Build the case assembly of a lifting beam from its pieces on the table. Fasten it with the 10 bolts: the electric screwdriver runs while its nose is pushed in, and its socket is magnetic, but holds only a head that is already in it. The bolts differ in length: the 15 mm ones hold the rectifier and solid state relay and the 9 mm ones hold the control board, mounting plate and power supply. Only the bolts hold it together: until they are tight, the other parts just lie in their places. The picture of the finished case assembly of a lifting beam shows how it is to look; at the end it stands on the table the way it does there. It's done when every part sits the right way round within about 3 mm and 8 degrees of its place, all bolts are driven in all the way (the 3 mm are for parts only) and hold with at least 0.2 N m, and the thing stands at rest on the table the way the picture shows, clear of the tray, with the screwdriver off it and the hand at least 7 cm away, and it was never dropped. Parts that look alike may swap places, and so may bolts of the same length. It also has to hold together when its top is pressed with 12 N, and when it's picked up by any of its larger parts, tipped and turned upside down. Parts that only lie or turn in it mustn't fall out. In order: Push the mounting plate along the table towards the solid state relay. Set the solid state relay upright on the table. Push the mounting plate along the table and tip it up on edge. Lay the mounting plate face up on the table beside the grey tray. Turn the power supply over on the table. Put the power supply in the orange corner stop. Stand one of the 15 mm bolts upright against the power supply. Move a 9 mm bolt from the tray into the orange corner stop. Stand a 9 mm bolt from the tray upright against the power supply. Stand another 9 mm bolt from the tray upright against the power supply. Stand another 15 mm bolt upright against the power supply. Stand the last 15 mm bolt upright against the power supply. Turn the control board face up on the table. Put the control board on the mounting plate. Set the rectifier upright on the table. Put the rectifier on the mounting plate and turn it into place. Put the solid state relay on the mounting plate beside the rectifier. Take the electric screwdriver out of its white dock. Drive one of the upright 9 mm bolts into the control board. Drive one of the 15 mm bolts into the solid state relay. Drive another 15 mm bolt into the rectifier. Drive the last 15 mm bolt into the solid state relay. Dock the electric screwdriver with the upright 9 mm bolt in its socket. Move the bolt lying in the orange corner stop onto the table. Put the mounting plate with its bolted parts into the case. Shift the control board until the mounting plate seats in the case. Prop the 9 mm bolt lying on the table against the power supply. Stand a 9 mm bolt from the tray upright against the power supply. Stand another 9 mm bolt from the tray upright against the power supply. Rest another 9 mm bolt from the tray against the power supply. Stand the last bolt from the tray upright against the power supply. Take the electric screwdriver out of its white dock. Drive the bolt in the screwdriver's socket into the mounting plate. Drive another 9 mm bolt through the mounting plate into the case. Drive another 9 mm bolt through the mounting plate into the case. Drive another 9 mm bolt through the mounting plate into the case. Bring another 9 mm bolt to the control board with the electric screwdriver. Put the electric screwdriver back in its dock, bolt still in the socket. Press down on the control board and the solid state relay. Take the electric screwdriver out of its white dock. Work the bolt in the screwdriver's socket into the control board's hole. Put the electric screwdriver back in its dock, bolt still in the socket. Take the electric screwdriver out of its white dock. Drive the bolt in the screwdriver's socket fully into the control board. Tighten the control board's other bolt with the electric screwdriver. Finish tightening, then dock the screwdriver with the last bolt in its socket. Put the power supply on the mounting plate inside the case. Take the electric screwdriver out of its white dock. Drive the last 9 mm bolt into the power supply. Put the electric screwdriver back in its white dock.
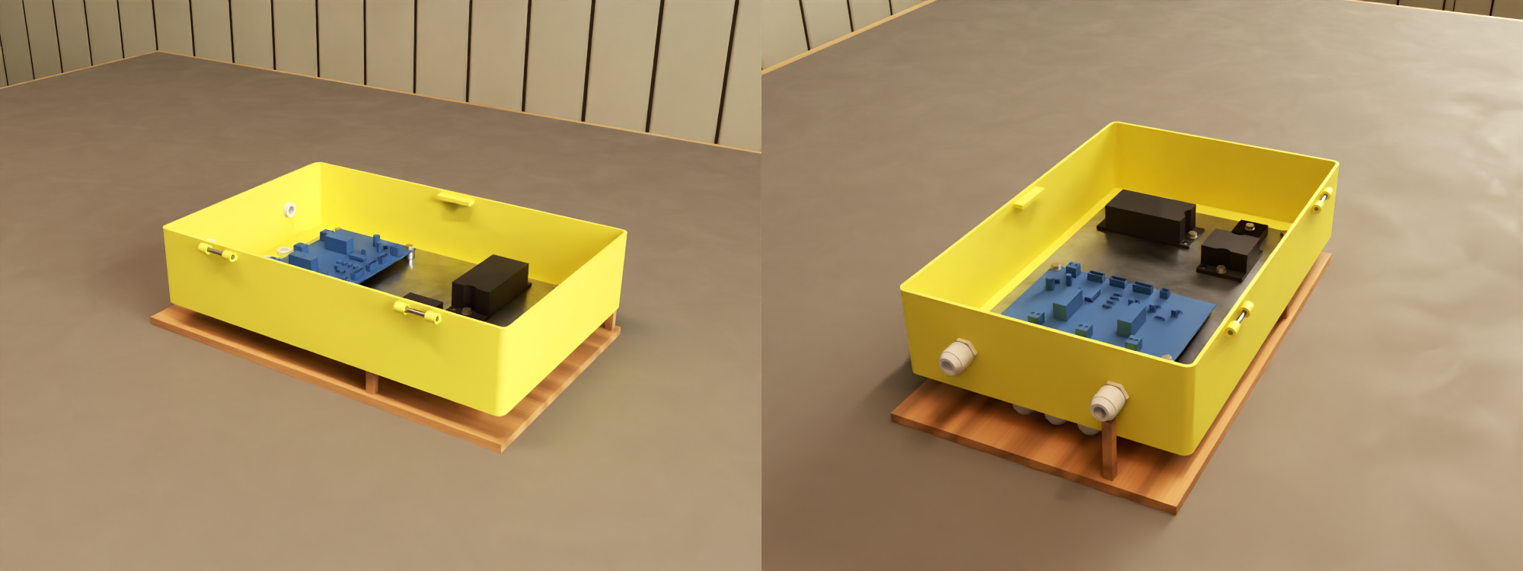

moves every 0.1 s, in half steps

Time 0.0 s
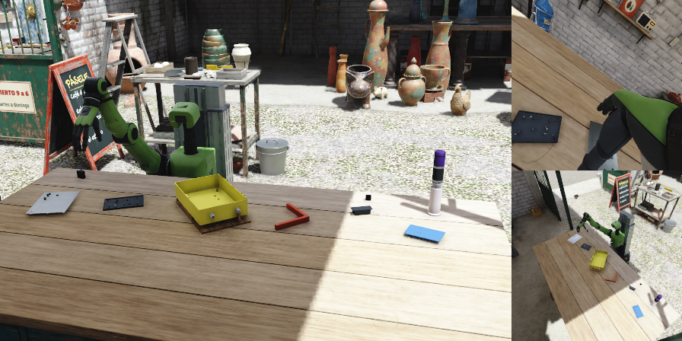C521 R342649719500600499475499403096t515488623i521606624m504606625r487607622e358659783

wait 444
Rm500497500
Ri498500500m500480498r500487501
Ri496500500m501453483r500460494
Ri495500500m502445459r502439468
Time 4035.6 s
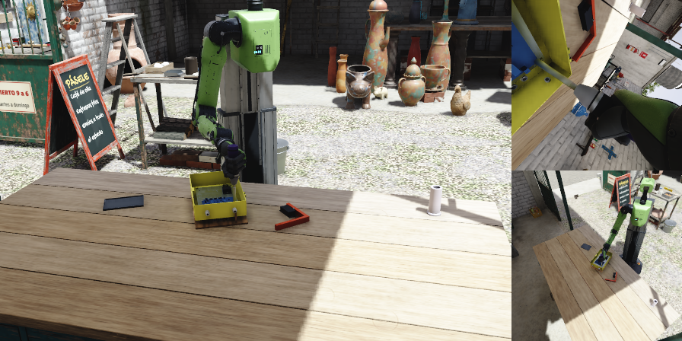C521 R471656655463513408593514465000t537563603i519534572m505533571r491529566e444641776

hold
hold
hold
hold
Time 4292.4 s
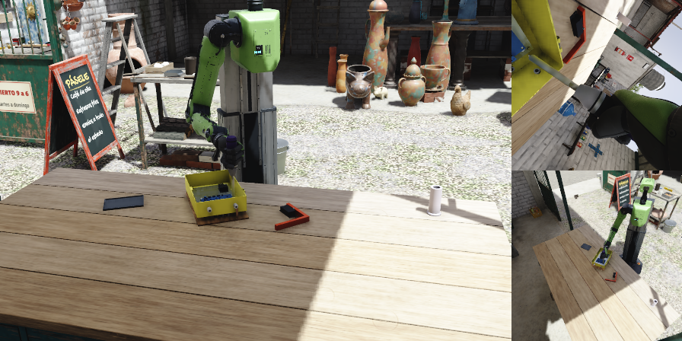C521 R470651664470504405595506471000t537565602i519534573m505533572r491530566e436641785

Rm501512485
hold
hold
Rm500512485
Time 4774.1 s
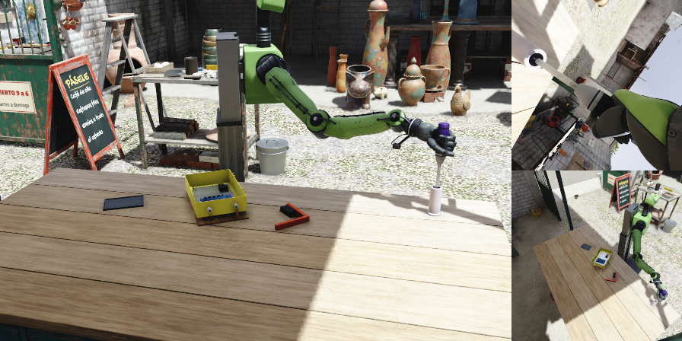C521 R654643650520513403596516522000t536565601i520536570m505535570r491531565e557638724

R504556505503492501500
R504556505502492499500
R503552505500492500500
R503548507501494502500
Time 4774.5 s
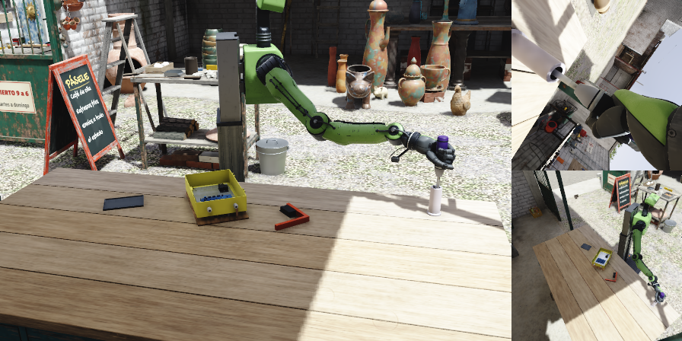C521 R655654650525512404595516526000t536565602i520536570m505535570r491531565e557640726

R503540507503496501500
R503532507503496501500
R501524506
R501522506503496501500
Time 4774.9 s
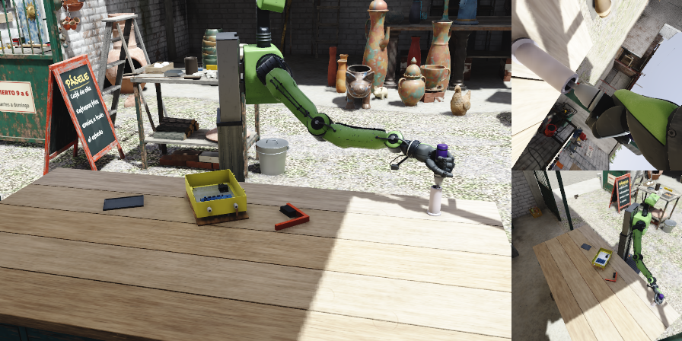C521 R656660650527513404595516528000t536565602i520536570m505535570r491531565e558641727

R501518506
R501514506
R500510504
R500506504
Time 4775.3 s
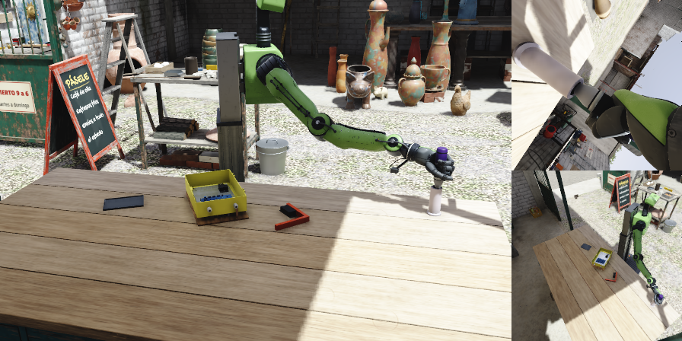C521 R656663651527513405594516529000t536565602i520536570m505535570r491531565e559642728

hold
R499506503
hold
hold
hold
Rm500509489
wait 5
R501506502498498501500t498500500i501506494m500503497r499506494
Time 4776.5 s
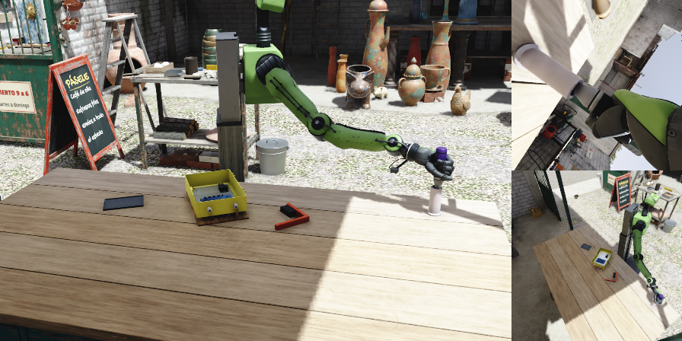C521 R656663651527513405594515529000t536565602i520536570m505535570r491531565e559642728

Rt499495505i500501503m500502500
Rt498481516i501504529m500504516r499503505
Rt488450524i502529551m500528545r499513535
Rt483438517i502563548m499557551r497546553
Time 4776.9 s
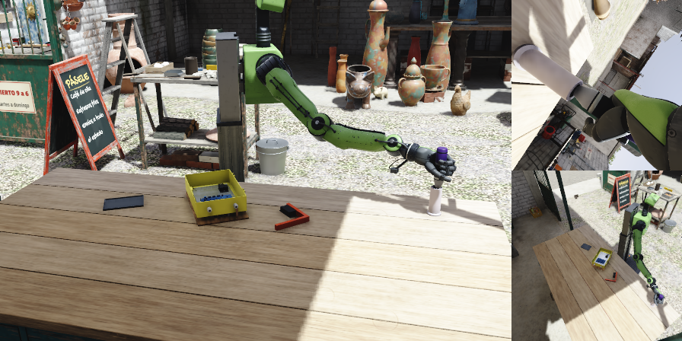C521 R656663651528513405594515530000t536552613i520536589m505536581r490532571e559642728

Ri501564523m499564534r499569545
Rt494473498i500535501m499543510r498560519
Rt494484496i499514496
Rm500507499r500512498
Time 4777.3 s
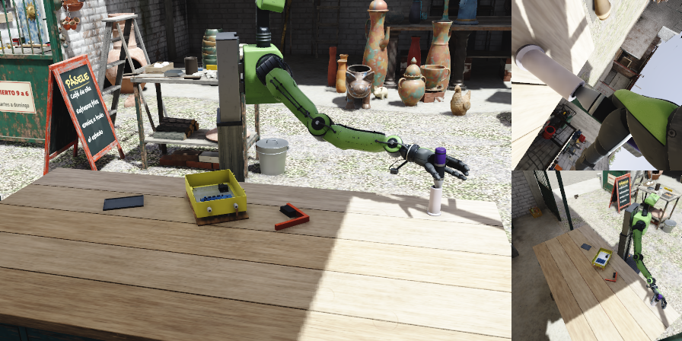C521 R656664651528512405594516530091t520495625i521600626m504601626r488600623e559642728

hold
Rr500502499
Rt499500500
R497498504m500501500
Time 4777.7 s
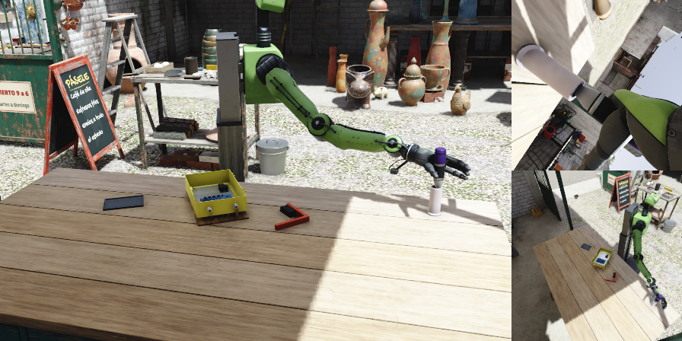C521 R656664651528512405594516530096t515487623i521606624m504606625r488607622e559642728

R498496510
R497494517500498500500
R497492526500496500500
R496488537500494500500
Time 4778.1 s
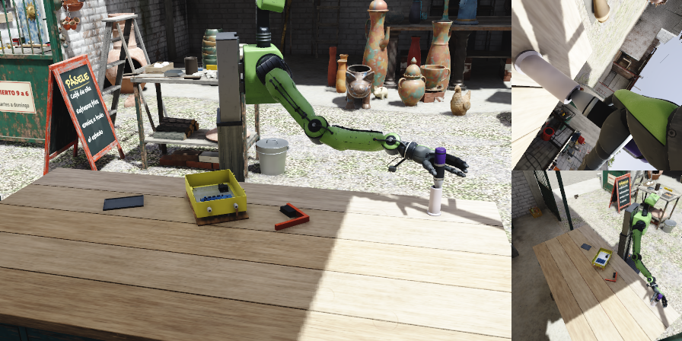C521 R655662655530513405593516532096t515488623i521606624m504606625r488607622e555644727

R492484548500492500500
R486482555500492500500
R481478558500490500500
R478478557500490500500
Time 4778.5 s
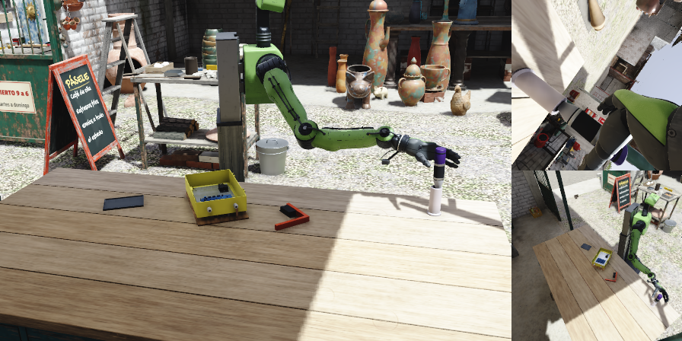C521 R652658666536513407591516538096t515488623i521606624m504606625r488607622e545647724

R476478553500490500500
R479484545500492500500
R483488539500494500500
R491494524500496500500
